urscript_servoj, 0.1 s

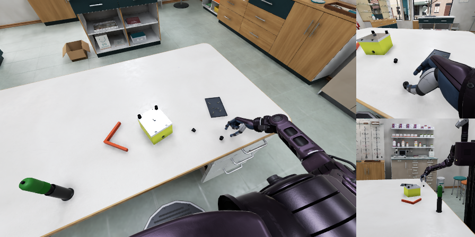R joints -8 55 -1 71 117 -57 -34, 387 -376 820, -6 66 -75, 100 10 1, 17, tips 13 18 105, 13 60 105, 5 36 62, -9 34 56, -18 32 50. Torso joints 714. Base. Head -18 54. Camera 120 -32 1425, 56 -18 -81, -31 -95 -1
servoj([-0.1316, 0.9673, -0.0223, 1.2417, 2.0468, -0.9963, -0.6007])
rq_move(200)
set_thumb([0.013, 0.018, 0.105])
set_index([0.013, 0.060, 0.105])
set_middle([0.005, 0.036, 0.062])
set_ring([-0.009, 0.034, 0.056])
set_little([-0.018, 0.032, 0.050])
set_torso([0.714])
set_base([0.000, 0.000, 0.0000])
set_head([-0.3163, 0.9410])

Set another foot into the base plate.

servoj([-0.1263, 0.9641, -0.0236, 1.2323, 2.0488, -1.0021, -0.6060])
rq_move(199)
set_middle([0.005, 0.037, 0.062])
set_little([-0.017, 0.032, 0.050])
set_base([0.000, 0.000, 0.0008])
